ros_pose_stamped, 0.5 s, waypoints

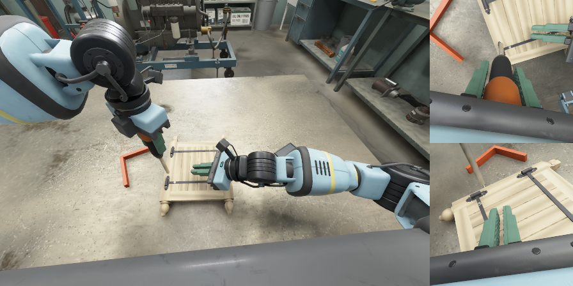R 442 33 828, 31 82 -47, 94 -35 0, 8. L 444 124 968, 0 0 -100, -58 -81 0, 37. Base. Head -5 52. Camera 201 -6 1270, 61 -5 -79, -9 -100 0
right_pose: {position: {x: 0.4418, y: 0.0328, z: 0.8284}, orientation: {x: -0.704, y: -0.491, z: -0.421, w: 0.292}}
right_gripper: {position: 0.0077}
left_pose: {position: {x: 0.4443, y: 0.1236, z: 0.9683}, orientation: {x: -0.953, y: 0.305, z: 0.000, w: 0.002}}
left_gripper: {position: 0.0375}
base: {forward: 0.0000, left: 0.0000, turn_left: 0.000}
head: {pan: -0.087, tilt: 0.906}

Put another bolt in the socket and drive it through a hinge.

right_pose: {position: {x: 0.4472, y: -0.0736, z: 0.8370}, orientation: {x: -0.712, y: -0.583, z: -0.348, w: 0.177}}
right_gripper: {position: 0.0088}
left_pose: {position: {x: 0.4392, y: 0.1339, z: 0.9664}, orientation: {x: -0.952, y: 0.307, z: 0.001, w: 0.002}}
left_gripper: {position: 0.0000}
base: {forward: 0.0001, left: -0.0002, turn_left: 0.000}
